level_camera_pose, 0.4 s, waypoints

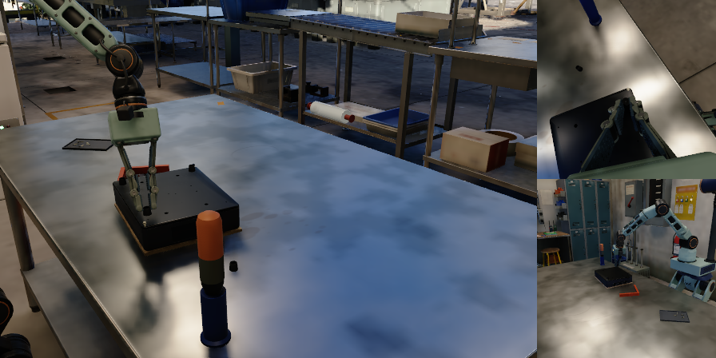R -252 433 934, 14 91 -40, -93 -1 -37, 14. Base. Camera 532, 0 38 92, 100 1 0
R437608484514591460407499463014 B500500500

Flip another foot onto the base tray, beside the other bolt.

R437611484515591461407499463008
